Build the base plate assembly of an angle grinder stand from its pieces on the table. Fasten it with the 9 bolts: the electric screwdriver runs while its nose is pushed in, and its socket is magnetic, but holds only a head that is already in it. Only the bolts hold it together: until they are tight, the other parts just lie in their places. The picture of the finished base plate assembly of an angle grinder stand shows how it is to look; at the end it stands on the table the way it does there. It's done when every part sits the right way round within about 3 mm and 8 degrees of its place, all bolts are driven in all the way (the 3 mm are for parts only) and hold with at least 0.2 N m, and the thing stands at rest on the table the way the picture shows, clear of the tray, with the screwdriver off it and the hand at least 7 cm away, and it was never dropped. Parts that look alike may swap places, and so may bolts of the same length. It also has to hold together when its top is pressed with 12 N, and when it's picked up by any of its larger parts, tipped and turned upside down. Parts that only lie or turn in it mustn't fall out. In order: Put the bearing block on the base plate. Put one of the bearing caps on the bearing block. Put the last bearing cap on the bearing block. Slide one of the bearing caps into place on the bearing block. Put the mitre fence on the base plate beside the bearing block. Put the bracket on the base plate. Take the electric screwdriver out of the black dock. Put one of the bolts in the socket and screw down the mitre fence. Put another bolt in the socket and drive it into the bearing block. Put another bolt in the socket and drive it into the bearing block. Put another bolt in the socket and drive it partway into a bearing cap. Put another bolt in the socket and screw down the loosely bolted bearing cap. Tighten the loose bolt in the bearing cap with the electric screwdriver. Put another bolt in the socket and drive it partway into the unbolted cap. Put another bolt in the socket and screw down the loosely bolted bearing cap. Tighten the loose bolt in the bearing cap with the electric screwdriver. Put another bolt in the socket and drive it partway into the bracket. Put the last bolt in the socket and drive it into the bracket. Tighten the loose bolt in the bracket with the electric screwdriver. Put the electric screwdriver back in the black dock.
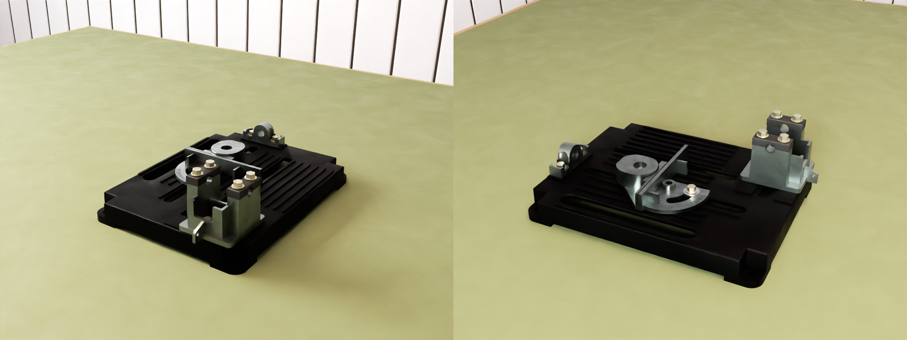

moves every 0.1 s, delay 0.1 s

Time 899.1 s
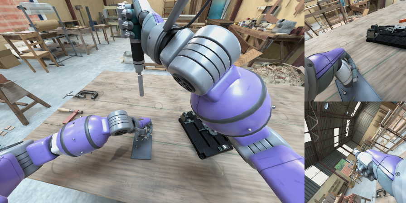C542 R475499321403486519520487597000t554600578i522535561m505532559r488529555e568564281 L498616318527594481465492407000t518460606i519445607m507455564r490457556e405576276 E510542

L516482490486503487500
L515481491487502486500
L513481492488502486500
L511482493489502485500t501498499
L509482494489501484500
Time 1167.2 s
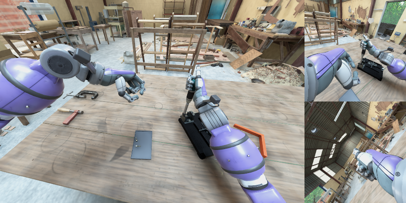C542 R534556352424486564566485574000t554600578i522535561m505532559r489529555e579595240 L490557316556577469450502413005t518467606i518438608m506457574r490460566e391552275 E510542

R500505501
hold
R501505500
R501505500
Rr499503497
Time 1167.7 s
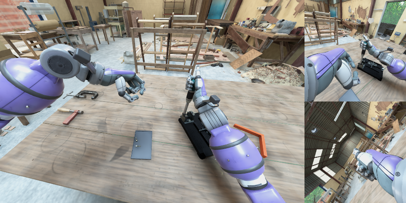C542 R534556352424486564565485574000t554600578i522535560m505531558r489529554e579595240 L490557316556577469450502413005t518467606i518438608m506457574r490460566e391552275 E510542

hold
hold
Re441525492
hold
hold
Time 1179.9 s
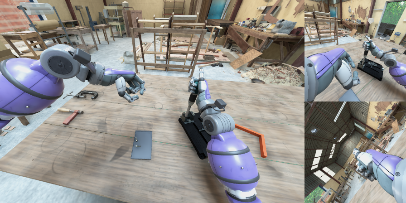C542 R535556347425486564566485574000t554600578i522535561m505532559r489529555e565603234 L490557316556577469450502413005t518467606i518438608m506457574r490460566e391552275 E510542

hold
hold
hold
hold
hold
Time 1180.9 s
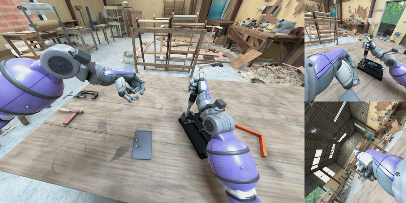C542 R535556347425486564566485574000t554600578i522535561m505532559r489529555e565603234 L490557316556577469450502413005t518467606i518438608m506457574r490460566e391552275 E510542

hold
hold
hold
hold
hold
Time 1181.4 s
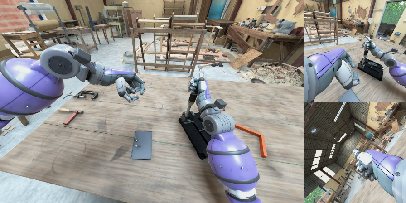C542 R535556347425486564566485574000t554600578i522535561m505532559r489529555e565603234 L490557316556577469450502413005t518467606i518438608m506457574r490460566e391552275 E510542

hold
hold
hold
hold
hold
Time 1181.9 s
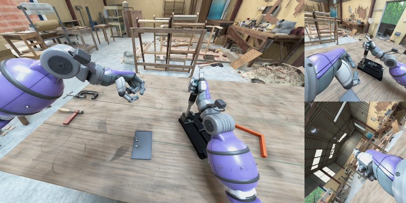C542 R535556347425486564566485574000t554600578i522535561m505532559r489529555e565603234 L490557316556577469450502413005t518467606i518438608m506457574r490460566e391552275 E510542

hold
hold
hold
hold
hold
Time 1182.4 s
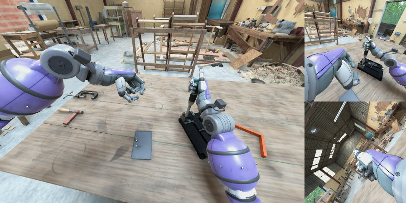C542 R535556347425486564566485574000t554600578i522535561m505532559r489529555e565603234 L490557316556577469450502413005t518467606i518438608m506457574r490460566e391552275 E510542

hold
hold
hold
hold
hold
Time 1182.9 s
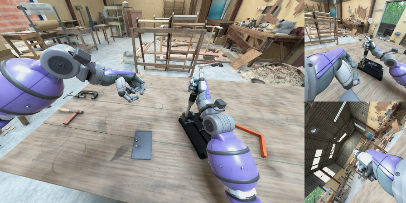C542 R535556347425486564566485574000t554600578i522535561m505532559r489529555e565603234 L490557316556577469450502413005t518467606i518438608m506457574r490460566e391552275 E510542

hold
hold
hold
hold
hold
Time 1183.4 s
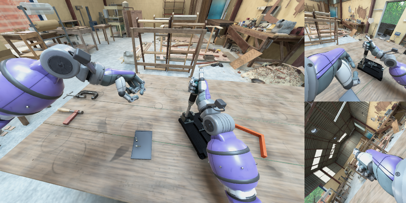C542 R535556347425486564566485574000t554600578i522535561m505532559r489529555e565603234 L490557316556577469450502413005t518467606i518438608m506457574r490460566e391552275 E510542

hold
hold
hold
hold
hold
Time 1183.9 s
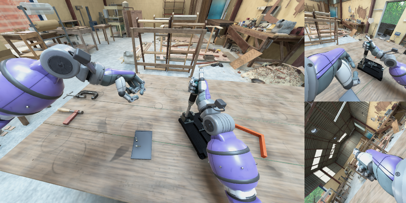C542 R535556347425486564566485574000t554600578i522535561m505532559r489529555e565603234 L490557316556577469450502413005t518467606i518438608m506457574r490460566e391552275 E510542

hold
hold
hold
hold
hold
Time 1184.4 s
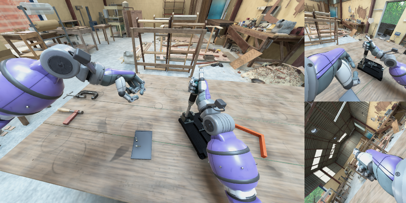C542 R535556347425486564566485574000t554600578i522535561m505532559r489529555e565603234 L490557316556577469450502413005t518467606i518438608m506457574r490460566e391552275 E510542

hold
hold
hold
hold
hold
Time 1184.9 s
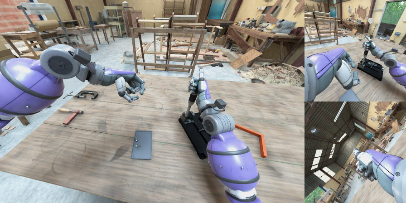C542 R535556347425486564566485574000t554600578i522535561m505532559r489529555e565603234 L490557316556577469450502413005t518467606i518438608m506457574r490460566e391552275 E510542

hold
hold
hold
hold
hold
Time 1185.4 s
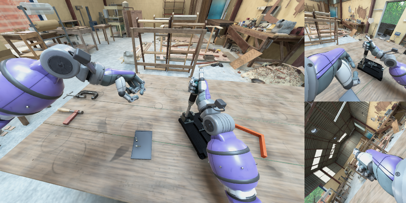C542 R535556347425486564566485574000t554600578i522535561m505532559r489529555e565603234 L490557316556577469450502413005t518467606i518438608m506457574r490460566e391552275 E510542

hold
hold
hold
hold
hold
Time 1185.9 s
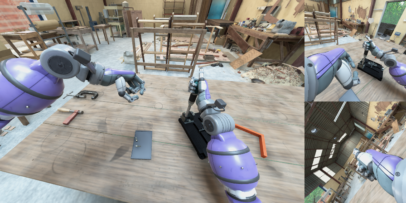C542 R535556347425486564566485574000t554600578i522535561m505532559r489529555e565603234 L490557316556577469450502413005t518467606i518438608m506457574r490460566e391552275 E510542

hold
hold
hold
hold
hold
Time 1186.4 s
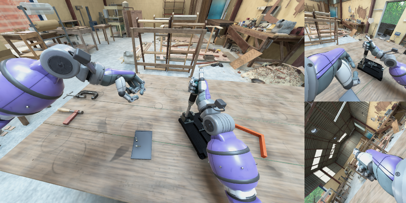C542 R535556347425486564566485574000t554600578i522535561m505532559r489529555e565603234 L490557316556577469450502413005t518467606i518438608m506457574r490460566e391552275 E510542

hold
hold
hold
hold
hold
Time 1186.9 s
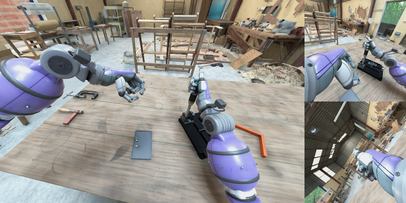C542 R535556347425486564566485574000t554600578i522535561m505532559r489529555e565603234 L490557316556577469450502413005t518467606i518438608m506457574r490460566e391552275 E510542

hold
hold
hold
hold
hold
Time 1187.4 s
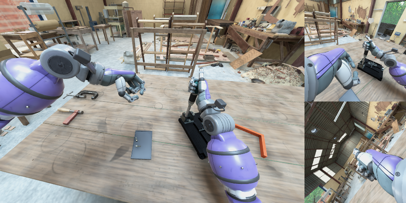C542 R535556347425486564566485574000t554600578i522535561m505532559r489529555e565603234 L490557316556577469450502413005t518467606i518438608m506457574r490460566e391552275 E510542

hold
hold
L500503501
R501500500 L497512502501501501500t500497499i500503499m500500499r500500499
R501495500499500500500 L494522502502503502500t500494498i501506498m500500497r500500497
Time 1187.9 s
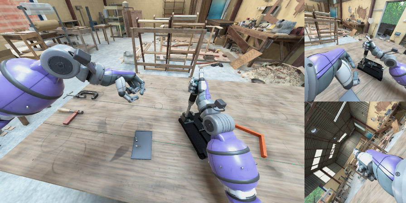C542 R535556347425486564566485574000t554600578i522535561m505532559r489529555e565603234 L490557316556577469450502413005t518467606i518438608m506457574r490460566e391553275 E510542

R501492501 L491534503503506503500t501489495i502510495m500500497
R502486500 L489543503504509504500t501489495i502510495m500500497r500500497
R504480497501498499500 L489548503506512505500t500504503i499496503m500500502r500500503
R506474494500496500500 L489548504508514507500t499507503r500500503
R510467490500493502500e534485508 L491548504509516508500t500507503i499495503
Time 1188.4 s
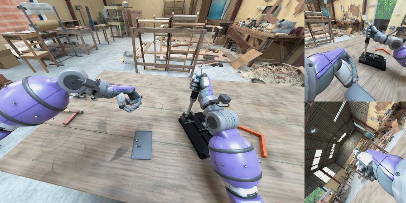C542 R536550347424486563565486575000t554600578i522535561m505532559r488529555e566601236 L485576317547582468439504421000t518459603i519446605m506457571r490460563e389557269 E510542

R510460485501489503500 L491548503509517508500t500503501m500499502
R502457481501487502500 L492549502510518509500
R491456479500487502500 L493549502510519509500
R479460479500489501500 L494546501510519509500
R470465479500489500500 L495542500510518509500
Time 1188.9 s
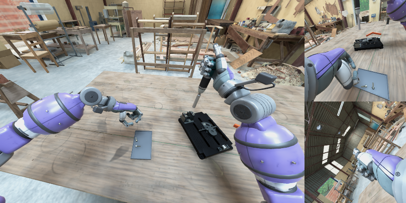C542 R537529338414481548551488585000t554600578i522535561m505532559r488529555e583592241 L479603319524593471416505446002t518466606i518441608m506456574r490460566e394565270 E510542

R464470480500490499500 L497534500508514507500
R461472482500491499500 L499528500506511505500
R458476483500492498500 L499522499504506503500
R455478483501493498500 L499517499502502502500
R454480485501494498500 L500509499
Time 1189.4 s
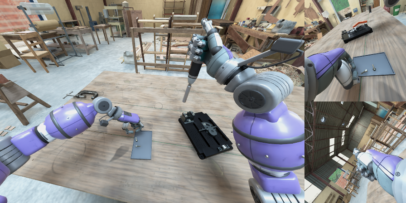C542 R518513328407482533535488593000t554600578i522535561m505532559r488529555e578587254 L477621319507598480405500467002t518466606i518441608m506456575r490460566e399571271 E510542

R452481486500494498500e479487527
R452485488500495498500e491479526 L500500501500500500500
R452487489500496498500e497474526
R453489490500496497500e497471527
R455490492500496497500e496470525
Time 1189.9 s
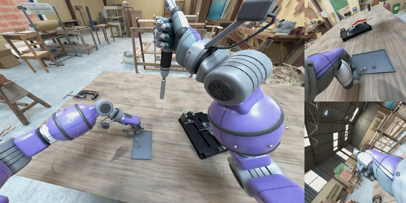C542 R492505320404483523526486596000t554600578i522535561m505532559r488529555e569579268 L477623319506598480405500468002t518466606i518441608m506456575r490460566e399572271 E510542

R466493494500497498500e497475519
R478495494500498499500e499481513
R490498497
hold
hold
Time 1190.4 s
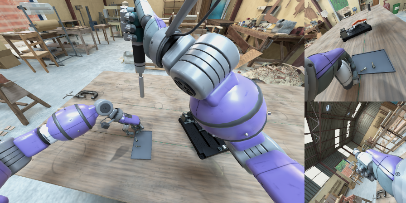C542 R476501317403485519521486597000t554600578i522535561m505532559r488529555e567568276 L477623319506598480405500468002t518466606i518441608m506456575r490460566e399572271 E510542

hold
R500500500500500499500
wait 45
L500500499
L502501493e497497498
L504503488
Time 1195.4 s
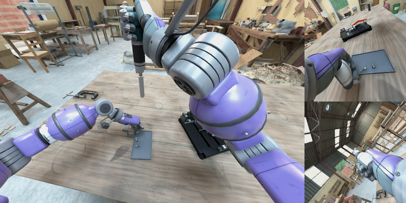C542 R476501317403486519521486597000t554600578i522535561m505532559r488529555e567568276 L477623319506598480405500468002t518466606i518441608m506456574r490460566e399572271 E510542

L505505487
L504506489
L502507494
L500508499
hold
